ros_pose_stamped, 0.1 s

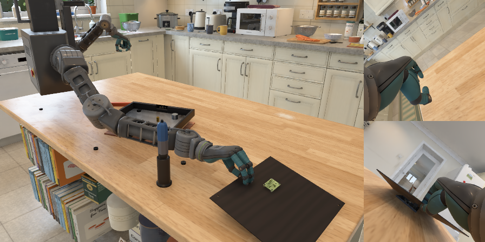R 297 -1056 53, 18 -75 -63, 22 -60 77, 0, tips 15 42 123, 16 55 124, 4 56 126, -13 53 123. L 510 331 194, 0 0 -100, -99 -17 0, 16, tips 17 -25 107, 17 -68 107, 6 -43 74, -10 -41 66. Base. Camera -241 -1556 521, 50 78 -38, 84 -54 -1
right_pose: {position: {x: 0.2970, y: -1.0564, z: 0.0530}, orientation: {x: 0.893, y: 0.140, z: 0.036, w: 0.426}}
right_gripper: {position: 0.0000}
right_thumb: {thumb_x: 0.0151, thumb_y: 0.0417, thumb_z: 0.1228}
right_index: {index_x: 0.0163, index_y: 0.0549, index_z: 0.1242}
right_middle: {middle_x: 0.0040, middle_y: 0.0564, middle_z: 0.1256}
right_ring: {ring_x: -0.0130, ring_y: 0.0533, ring_z: 0.1229}
left_pose: {position: {x: 0.5098, y: 0.3305, z: 0.1943}, orientation: {x: -0.765, y: 0.644, z: 0.001, w: 0.001}}
left_gripper: {position: 0.0156}
left_thumb: {thumb_x: 0.0172, thumb_y: -0.0252, thumb_z: 0.1065}
left_index: {index_x: 0.0171, index_y: -0.0685, index_z: 0.1074}
left_middle: {middle_x: 0.0063, middle_y: -0.0432, middle_z: 0.0744}
left_ring: {ring_x: -0.0096, ring_y: -0.0407, ring_z: 0.0662}
base: {forward: 0.0000, left: 0.0000, turn_left: 0.000}

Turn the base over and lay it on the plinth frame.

right_pose: {position: {x: 0.2964, y: -1.0569, z: 0.0513}, orientation: {x: 0.896, y: 0.139, z: 0.035, w: 0.420}}
right_thumb: {thumb_x: 0.0191, thumb_y: 0.0698, thumb_z: 0.1079}
right_index: {index_x: 0.0201, index_y: 0.0361, index_z: 0.1156}
right_middle: {middle_x: 0.0046, middle_y: 0.0493, middle_z: 0.1225}
right_ring: {ring_x: -0.0124, ring_y: 0.0502, ring_z: 0.1218}
left_pose: {position: {x: 0.5095, y: 0.3309, z: 0.1943}, orientation: {x: -0.765, y: 0.644, z: 0.001, w: 0.001}}
left_gripper: {position: 0.0157}
left_thumb: {thumb_x: 0.0173, thumb_y: -0.0252, thumb_z: 0.1066}
left_index: {index_x: 0.0167, index_y: -0.0685, index_z: 0.1074}
left_middle: {middle_x: 0.0063, middle_y: -0.0433, middle_z: 0.0738}
left_ring: {ring_x: -0.0096, ring_y: -0.0407, ring_z: 0.0663}
base: {forward: -0.0002, left: -0.0001, turn_left: 0.000}
